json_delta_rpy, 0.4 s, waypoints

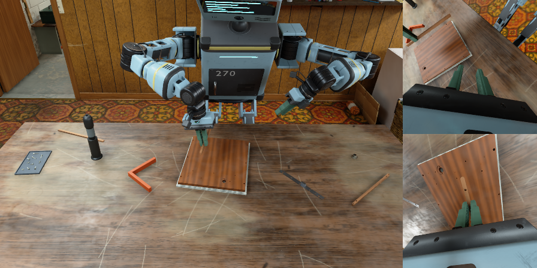R 547 -152 879, 6 19 -98, -19 -96 -19, 6. L 422 161 945, -16 -59 -79, -60 69 -40, 31. Base. Camera 1527 -140 1587, -83 -2 -56, -2 100 0

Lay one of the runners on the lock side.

{"right": {"position": {"x": 14.6, "y": -36.4, "z": -49.6}, "rotation": {"roll": -9.9, "pitch": 3.3, "yaw": 2.1}, "grip": 0.00}, "left": {"position": {"x": 14.1, "y": 81.5, "z": -29.0}, "rotation": {"roll": 17.7, "pitch": 10.8, "yaw": 30.2}, "grip": 0.33}}
